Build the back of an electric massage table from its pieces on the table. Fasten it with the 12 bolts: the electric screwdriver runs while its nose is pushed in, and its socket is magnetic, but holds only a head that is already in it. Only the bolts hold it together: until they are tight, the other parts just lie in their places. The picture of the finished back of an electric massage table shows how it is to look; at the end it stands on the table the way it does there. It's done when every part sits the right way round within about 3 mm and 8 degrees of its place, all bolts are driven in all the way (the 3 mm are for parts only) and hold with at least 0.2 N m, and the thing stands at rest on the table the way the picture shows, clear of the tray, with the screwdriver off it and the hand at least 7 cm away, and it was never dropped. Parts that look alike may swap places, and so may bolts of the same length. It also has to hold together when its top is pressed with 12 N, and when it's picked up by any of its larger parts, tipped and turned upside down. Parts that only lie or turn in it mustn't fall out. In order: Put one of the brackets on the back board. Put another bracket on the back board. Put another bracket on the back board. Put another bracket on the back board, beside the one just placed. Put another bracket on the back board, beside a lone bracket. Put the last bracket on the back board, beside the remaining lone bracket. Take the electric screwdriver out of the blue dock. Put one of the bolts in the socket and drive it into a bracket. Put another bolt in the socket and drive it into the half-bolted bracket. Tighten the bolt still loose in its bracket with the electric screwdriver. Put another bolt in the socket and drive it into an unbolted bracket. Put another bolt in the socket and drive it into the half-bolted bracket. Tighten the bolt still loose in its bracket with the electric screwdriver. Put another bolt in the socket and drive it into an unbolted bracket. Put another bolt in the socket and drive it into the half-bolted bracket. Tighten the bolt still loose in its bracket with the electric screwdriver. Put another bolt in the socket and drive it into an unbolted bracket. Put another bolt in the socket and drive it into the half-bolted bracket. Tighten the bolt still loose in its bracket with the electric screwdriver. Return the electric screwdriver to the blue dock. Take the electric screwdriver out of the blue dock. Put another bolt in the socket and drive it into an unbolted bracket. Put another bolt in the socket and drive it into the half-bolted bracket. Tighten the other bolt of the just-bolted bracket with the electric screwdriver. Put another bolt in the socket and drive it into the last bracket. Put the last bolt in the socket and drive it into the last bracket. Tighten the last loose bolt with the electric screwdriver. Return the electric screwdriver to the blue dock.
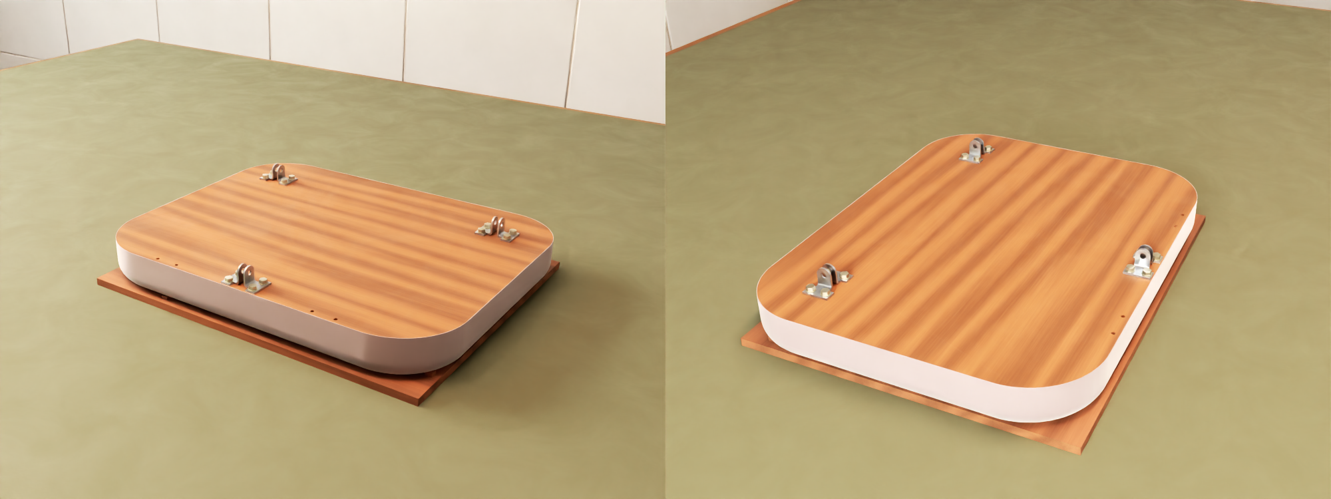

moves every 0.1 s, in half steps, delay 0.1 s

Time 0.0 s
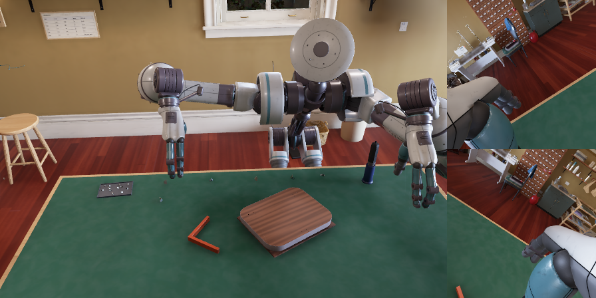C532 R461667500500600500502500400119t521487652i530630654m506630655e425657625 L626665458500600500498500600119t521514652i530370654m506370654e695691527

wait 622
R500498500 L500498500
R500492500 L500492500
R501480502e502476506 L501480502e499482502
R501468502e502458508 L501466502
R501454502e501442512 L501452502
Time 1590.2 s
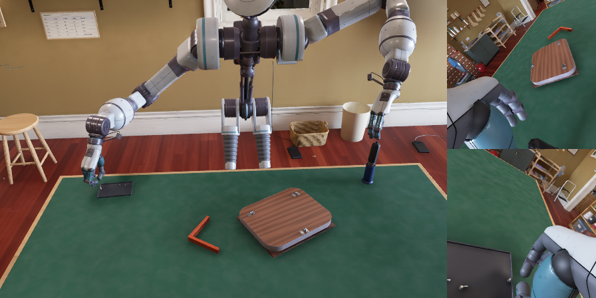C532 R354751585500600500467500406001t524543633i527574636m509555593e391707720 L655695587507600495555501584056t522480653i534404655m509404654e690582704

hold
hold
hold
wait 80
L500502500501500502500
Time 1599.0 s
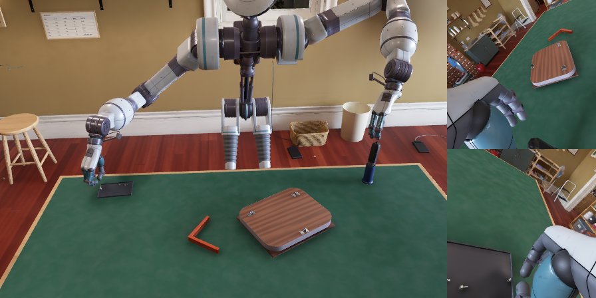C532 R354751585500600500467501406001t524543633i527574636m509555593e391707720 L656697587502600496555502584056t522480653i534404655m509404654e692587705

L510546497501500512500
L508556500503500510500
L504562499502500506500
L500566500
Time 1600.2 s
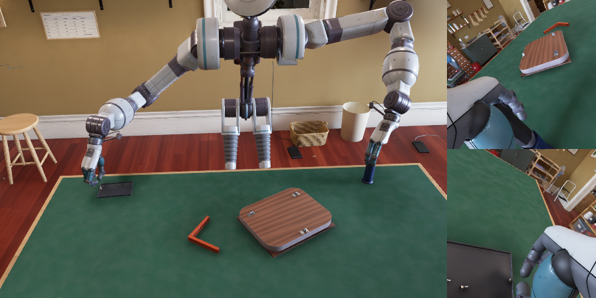C532 R354751585500600501467501406001t524543633i527574636m509555593e391707719 L657729586495600497554505584056t522481653i534404655m509404654e699608696

L498512501
L500508500
L502506499
hold
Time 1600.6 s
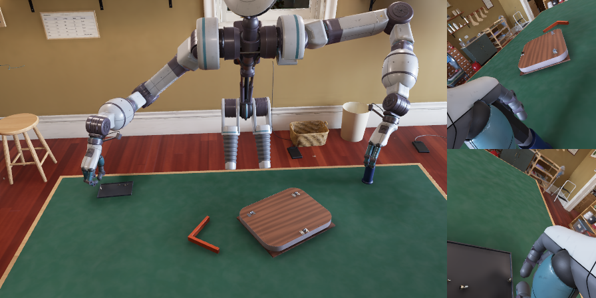C532 R354751585500600500467501406001t524543633i527574636m509555593e391707719 L657731586495600497554505584056t522480653i534404655m509404654e699610695

L500502500
hold
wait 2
Lt500499500e501512510
Lt500496500i500504500m500504500
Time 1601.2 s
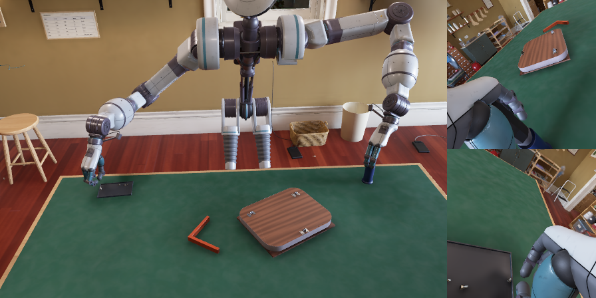C532 R354751585500600500467501406001t524543633i527574636m509555593e391707720 L657731586495600497554505584056t522480653i534404655m509404654e699610695

Lt500495500i500505500m500505500
Lt500495500i500505500m500505500
Lt500496500i500505500m500505500
Lt500496500i500505500m500505500
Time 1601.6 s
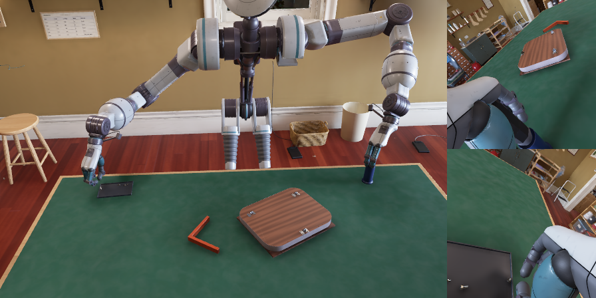C532 R354751585500600500467501406001t524543633i527574636m509555593e391707720 L657731586495600497554505584046t522475653i534410655m509409654e699612696

Lt500496500i500505500m500505500
Lt500496500i500505500m500505500
Lt500496500i500505500m500505500
Lt499496500i500505500m500505500
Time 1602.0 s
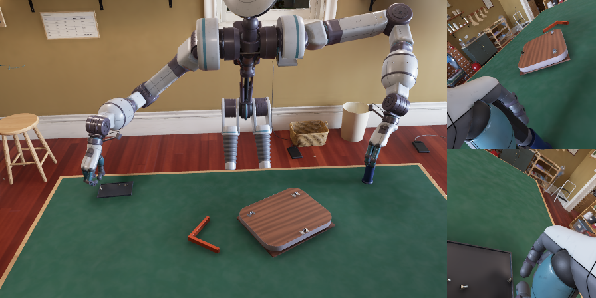C532 R354751585500600500467501406001t524543633i527574636m509555593e391707720 L657731586495600497554505584035t522471653i534416655m509415654e699612696

Lt499496500i499500500m500505500
Lt500496500m500499500
Lt500495500i500499500
Lt500495500
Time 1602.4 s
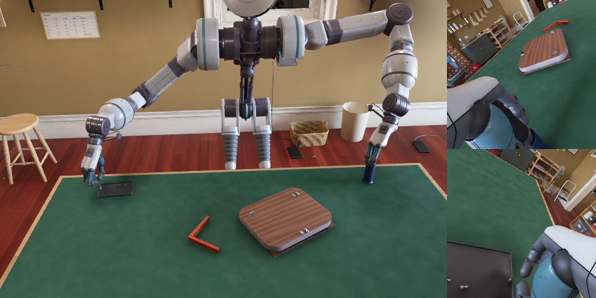C532 R354751585500600500467501406001t524543633i527574636m509555593e391707720 L657731586495600497554505584029t521465653i533417655m509416655e699612696

Lt500495500
Lt500495499i499504499m500504499
Lt501485495i499510497m499509497
Lt503475491i498514496m499514495
Lt503474491i498514496
L500496500t503474491i498514496m500513495
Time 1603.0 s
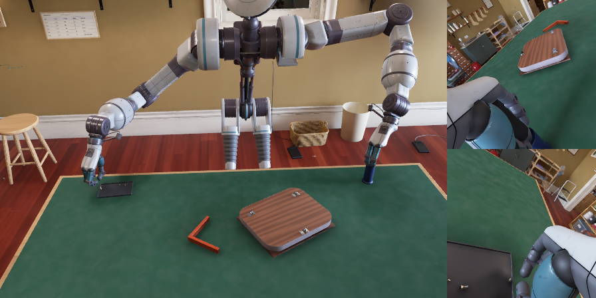C532 R354751585500600500467501406001t524543633i527574636m509555593e391707720 L657732586495600497554505584023t522462653i534418654m509418654e699612696

L500490500
L500476500
L500458500
L498440499
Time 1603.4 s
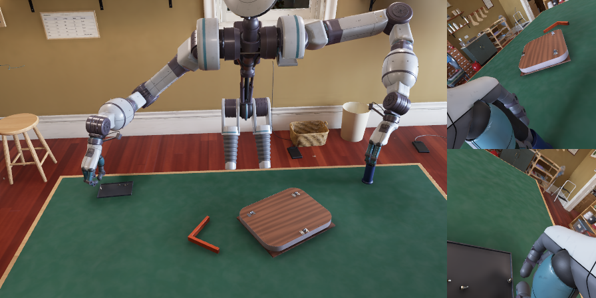C532 R354751585500600501467501406001t524543633i527574636m509555593e391707720 L657729586495600497554505584023t522462653i534419654m509418654e699611697

L498428499
L500422500499500498500
L500420500
L500424500499500498500
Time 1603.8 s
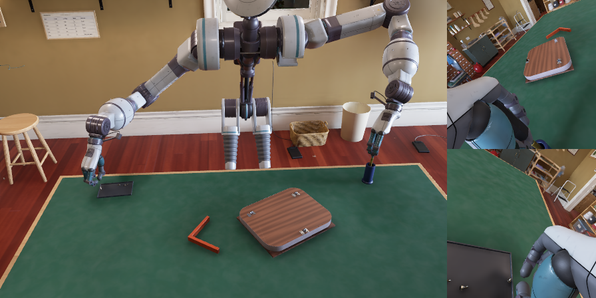C532 R354751585500600500467501406001t524543633i527574636m509555593e391707720 L657714586496600497555505584023t522462653i534419654m509418654e697604701

L500430500501500498500
L498446501
L500462500499500498500
L500480500
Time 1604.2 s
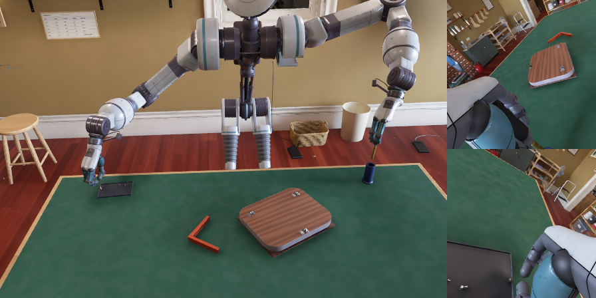C532 R354751585500600500467501406001t524543633i527574636m509555593e391707720 L657702587497600497555504584023t522462653i534419654m509418654e695597706

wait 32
Lt503474491
hold
hold
hold
hold
hold
hold
hold
hold
hold
hold
hold
hold
hold
hold
hold
hold
hold
hold
R502500499
R503502497
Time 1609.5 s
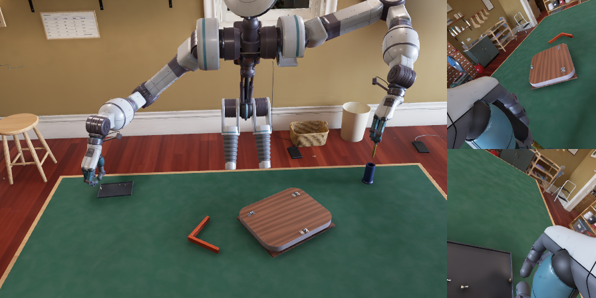C532 R354751585500600501467501406001t524543633i527574636m509555593e391707720 L657700586498600496555504584023t522462653i534419654m509418654e694596707

R506504492
R508508490
R508512490
R508516490
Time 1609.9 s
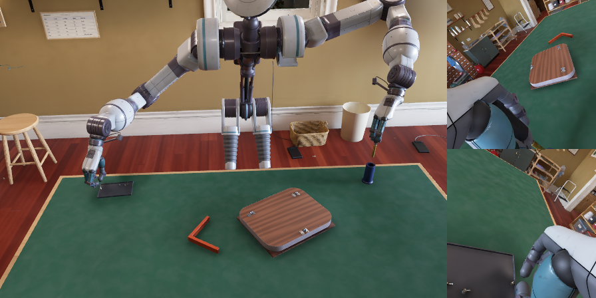C532 R356752584500600501467501406001t524543633i527574636m509555593e391707718 L657700586498600497555504584023t522462653i534419654m509418654e694596707

R508518492
R505518495
R503516497
R501514498
